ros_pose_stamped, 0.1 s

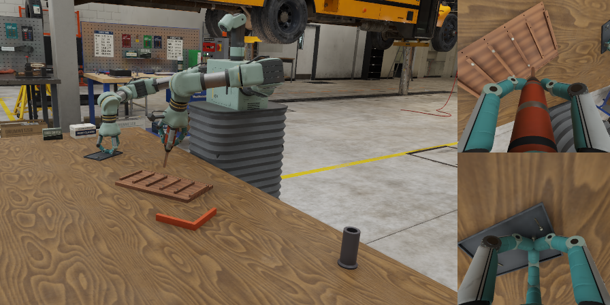R 557 -214 0, 0 0 -100, -91 41 0, 0, tips 0 -8 131, 7 4 131, -6 4 130. L 495 279 158, 2 -40 -92, 50 -79 35, 25, tips 0 21 145, 18 -10 145, -18 -11 145. Base. Camera 1074 1505 502, -54 -80 -27, -83 55 4
right_pose: {position: {x: 0.5569, y: -0.2140, z: 0.0005}, orientation: {x: 0.542, y: -0.840, z: 0.001, w: 0.000}}
right_gripper: {position: 0.0000}
right_thumb: {thumb_x: 0.0000, thumb_y: -0.0083, thumb_z: 0.1308}
right_index: {index_x: 0.0070, index_y: 0.0042, index_z: 0.1308}
right_middle: {middle_x: -0.0064, middle_y: 0.0038, middle_z: 0.1304}
left_pose: {position: {x: 0.4954, y: 0.2791, z: 0.1583}, orientation: {x: 0.945, y: 0.258, z: -0.043, w: 0.199}}
left_gripper: {position: 0.0250}
left_thumb: {thumb_x: 0.0000, thumb_y: 0.0206, thumb_z: 0.1450}
left_index: {index_x: 0.0175, index_y: -0.0101, index_z: 0.1447}
left_middle: {middle_x: -0.0178, middle_y: -0.0106, middle_z: 0.1447}
base: {forward: 0.0000, left: 0.0000, turn_left: 0.000}

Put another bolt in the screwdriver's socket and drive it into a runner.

right_pose: {position: {x: 0.5567, y: -0.2138, z: 0.0012}, orientation: {x: 0.543, y: -0.839, z: 0.000, w: 0.001}}
right_thumb: {thumb_x: 0.0000, thumb_y: -0.0067, thumb_z: 0.1306}
right_index: {index_x: 0.0041, index_y: 0.0030, index_z: 0.1295}
right_middle: {middle_x: -0.0046, middle_y: 0.0026, middle_z: 0.1293}
left_pose: {position: {x: 0.4958, y: 0.2804, z: 0.1588}, orientation: {x: 0.945, y: 0.258, z: -0.043, w: 0.198}}
left_gripper: {position: 0.0099}
left_thumb: {thumb_x: 0.0000, thumb_y: -0.0054, thumb_z: 0.1291}
left_index: {index_x: -0.0180, index_y: 0.0102, index_z: 0.1147}
left_middle: {middle_x: 0.0202, middle_y: 0.0055, middle_z: 0.1138}
